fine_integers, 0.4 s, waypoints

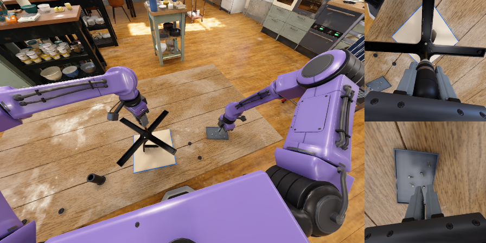R 422 -363 69, -2 7 -100, -100 1 2, 10. L 459 71 310, 0 0 -100, 82 58 0, 35. Base. Camera 118 -19 751, 54 -15 -83, -27 -96 0
42195,-36298,6892,-21883,22035,930,971,45947,7128,31003,14465,27859,-45,3466,0,0,0

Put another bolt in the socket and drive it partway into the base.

42157,-36292,3535,-24171,19336,885,986,45957,7179,30754,14280,27951,58,2468,3,-1,10
